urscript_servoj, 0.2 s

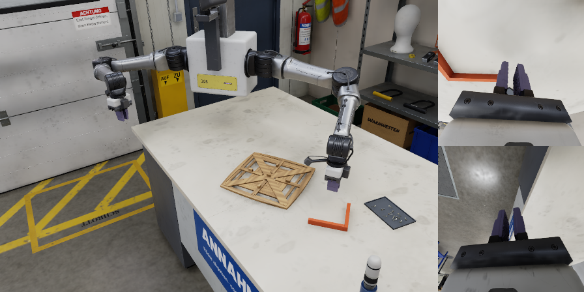R joints 77 71 -73 125 -91 96 -22, 409 -339 199, 0 0 -100, -97 25 0, 13. L joints 86 76 -107 79 94 -69 -95, 462 612 60, 0 -1 -100, -99 12 0, 14. Torso joints 268. Base. Camera 1607 679 896, -78 -36 -51, -38 92 -6
servoj([1.3388, 1.2410, -1.2801, 2.1747, -1.5942, 1.6689, -0.3914]) # right
rq_move(221) # right
servoj([1.4936, 1.3331, -1.8644, 1.3708, 1.6367, -1.2048, -1.6631]) # left
rq_move(218) # left
set_torso([0.268])
set_base([0.000, 0.000, 0.0000])

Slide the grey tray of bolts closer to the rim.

servoj([1.4604, 1.3458, -1.8430, 1.2373, 1.6842, -1.2022, -1.5387]) # left
set_base([0.000, 0.000, -0.0006])
